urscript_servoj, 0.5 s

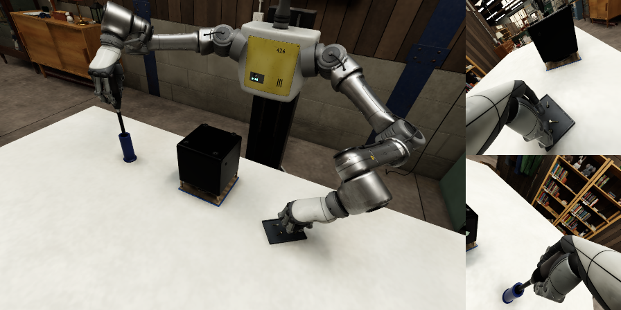R joints 50 73 -27 119 70 -82 41, 634 -345 253, -1 0 -100, 98 18 -1, 27, tips 15 28 134, 26 70 135, 7 71 135, -12 47 60. L joints 44 56 -34 90 96 -74 -34, 654 298 34, -13 -6 -99, -39 92 0, 6, tips 17 -34 122, 19 -67 123, 7 -47 80, -11 -44 71. Torso joints 610. Base. Camera 1117 276 599, -73 -30 -62, -43 90 7
servoj([0.8693, 1.2812, -0.4770, 2.0775, 1.2186, -1.4356, 0.7146]) # right
rq_move(189) # right
set_thumb([0.015, 0.028, 0.134]) # right
set_index([0.026, 0.070, 0.135]) # right
set_middle([0.007, 0.071, 0.135]) # right
set_ring([-0.012, 0.047, 0.060]) # right
servoj([0.7685, 0.9751, -0.5898, 1.5684, 1.6818, -1.2916, -0.5974]) # left
rq_move(240) # left
set_thumb([0.017, -0.034, 0.122]) # left
set_index([0.019, -0.067, 0.123]) # left
set_middle([0.007, -0.047, 0.080]) # left
set_ring([-0.011, -0.044, 0.071]) # left
set_torso([0.610])
set_base([0.000, 0.000, 0.0000])

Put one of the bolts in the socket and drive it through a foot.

servoj([0.9106, 1.2869, -0.4673, 2.0646, 1.2542, -1.4673, 0.7089]) # right
rq_move(226) # right
set_thumb([0.016, 0.057, 0.124]) # right
set_index([0.023, 0.055, 0.130]) # right
set_middle([0.006, 0.056, 0.129]) # right
rq_move(239) # left
set_thumb([0.018, -0.034, 0.122]) # left
set_ring([-0.011, -0.044, 0.072]) # left
set_base([0.000, 0.000, -0.0002])
